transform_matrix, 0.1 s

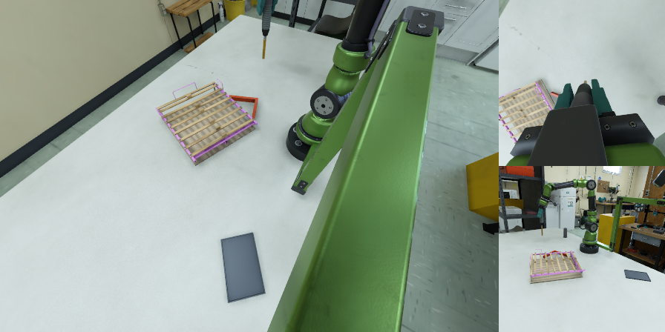R 333 -247 280, 28 -20 -94, -61 -79 -1, 35. Camera 12 444 528, 23 -41 -88, -87 -49 0
matrix: 0.744 -0.608 0.276 0.333 -0.576 -0.794 -0.196 -0.247 0.338 -0.014 -0.941 0.280; gripper: 0.035

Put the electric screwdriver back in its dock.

matrix: 0.666 -0.705 0.244 0.299 -0.666 -0.709 -0.232 -0.287 0.336 -0.008 -0.942 0.287; gripper: 0.001
